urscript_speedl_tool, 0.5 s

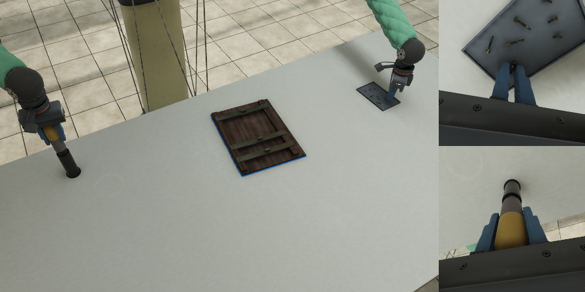R -502 792 714, 1 100 0, -93 1 -36, 35. L 663 946 1062, 0 100 -1, 39 1 92, 10. Base. Camera 966, -1 76 65, 100 1 0

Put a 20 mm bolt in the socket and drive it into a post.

speedl(in_tool([0.000, 0.000, 0.000, 0.00, 0.00, 0.00]), a=5) # right
rq_move(198) # right
speedl(in_tool([-0.001, -0.001, 0.007, -0.01, 0.00, -0.02]), a=5) # left
rq_move(240) # left
set_base([0.000, 0.000, 0.000])
